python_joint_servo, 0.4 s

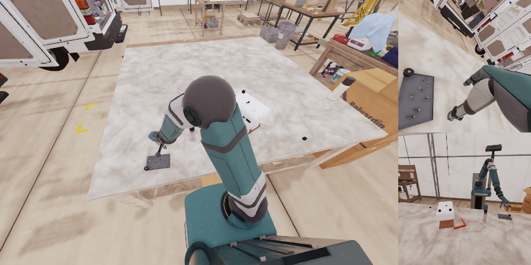R joints -38 25 127 -15 -11, 455 322 142, 16 -3 -99, 67 73 9, 50, tips 16 2 126, 15 88 128, 6 44 72. Torso joints 619. Base. Camera 13 161 801, 59 -10 -80, -17 -99 0
arm.servo_j([-0.667, 0.437, 2.213, -0.254, -0.200])
arm.gripper.move(0.050)
arm.move_thumb(0.016, 0.002, 0.126)
arm.move_index(0.015, 0.088, 0.128)
arm.move_middle(0.006, 0.044, 0.072)
torso.move(0.619)
base.move(0.000, 0.000, 0.000)

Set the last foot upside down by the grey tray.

arm.servo_j([-0.499, 0.293, 2.226, -0.156, -0.086])
arm.gripper.move(0.034)
arm.move_thumb(0.016, 0.007, 0.125)
arm.move_index(0.015, 0.088, 0.127)
arm.move_middle(0.006, 0.043, 0.074)
